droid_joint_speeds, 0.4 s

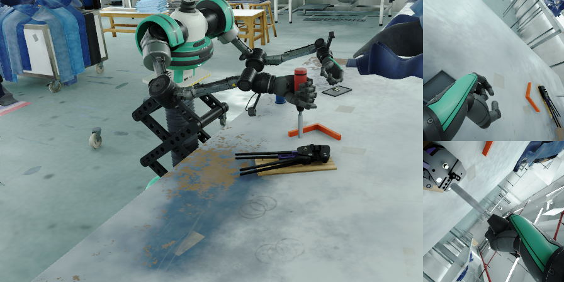R joints 61 44 -29 73 68 -28 -110, 784 -379 225, 92 -38 -10, 36 91 -19, 0, tips 37 65 102, 19 34 73, 6 33 73, -9 28 70, -21 27 69. L joints 36 26 2 82 73 -75 44, 616 215 84, -2 -95 -30, -89 -12 44, 5, tips 18 -32 107, 18 -62 108, 7 -44 74, -10 -40 66, -21 -39 60. Torso joints 177. Base. Camera 1231 -1569 720, -52 74 -43, 84 54 -9

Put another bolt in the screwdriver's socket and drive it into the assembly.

[-0.02, 0.02, 0.00, 0.05, -0.05, -0.01, 0.07, 1.00, 0.000, 0.000, 0.000, 0.000, 0.000, 0.000, 0.000, 0.000, 0.000, 0.000, 0.000, 0.000, 0.000, 0.000, 0.000, -0.02, 0.01, 0.02, 0.04, 0.01, 0.00, 0.01, 0.95, 0.000, 0.000, 0.000, 0.000, 0.000, 0.000, 0.000, 0.000, 0.000, 0.000, 0.000, 0.000, 0.000, 0.000, 0.000, 0.000, 0.089, 0.000, -0.417]
